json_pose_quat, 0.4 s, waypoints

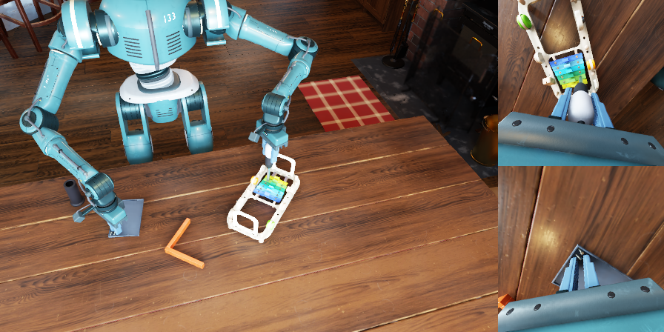R 503 -219 16, 0 0 -100, -81 -59 0, 11. L 439 307 161, 0 0 -100, -95 -31 0, 34. Base. Camera 1309 -23 1074, -66 20 -72, 26 96 2
{"right": {"position": [0.503, -0.219, 0.016], "rotation": [0.001, 0.892, -0.452, -0.001], "gripper": 0.011}, "left": {"position": [0.439, 0.307, 0.161], "rotation": [0.002, 0.809, -0.587, -0.001], "gripper": 0.034}, "base": [0.000, 0.000, 0.000]}

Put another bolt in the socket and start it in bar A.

{"right": {"position": [0.503, -0.219, 0.015], "gripper": 0.000}, "left": {"position": [0.439, 0.307, 0.155], "rotation": [0.002, 0.809, -0.587, 0.000], "gripper": 0.000}}
